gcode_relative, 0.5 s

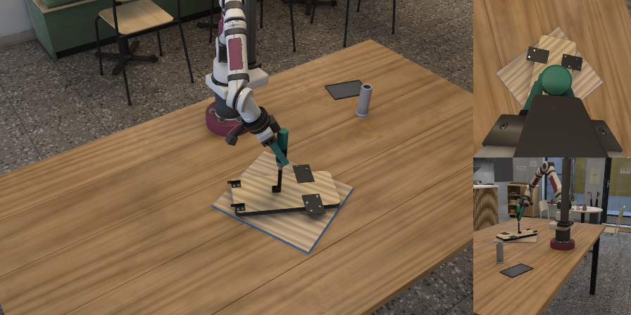R 394 -83 161, 17 46 -87, 94 -34 0, 30. Camera 1183 -754 1045, -63 42 -65, 55 83 0

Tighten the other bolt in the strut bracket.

G91 G1 X-2.6 Y-5.0 Z8.8 A0.0 B0.0 C0.0 S0.0
